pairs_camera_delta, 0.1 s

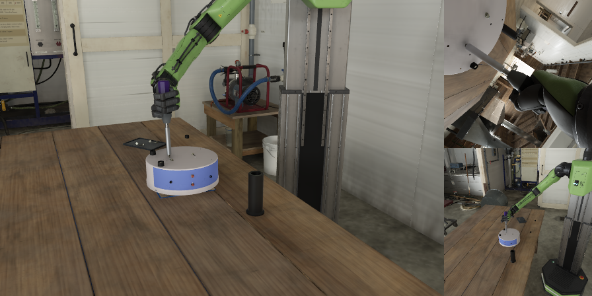R -194 -106 1187, -51 33 -79, 86 19 -48, 0, tips 36 65 102, 20 37 69, 6 37 68, -10 33 64. Base. Camera 508, -1 -95 -31

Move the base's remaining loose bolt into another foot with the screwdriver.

position x=+2 y=+6 z=-11 rotation rx=+5.4 ry=+3.0 rz=+3.0 thumb thumb_x=-2 thumb_y=+5 thumb_z=-3 index index_x=+1 index_y=+8 index_z=-15 middle middle_x=+0 middle_y=+8 middle_z=-12 ring ring_x=-1 ring_y=+9 ring_z=-16 | base forward=+0 left=+0 turn_left=+0.0
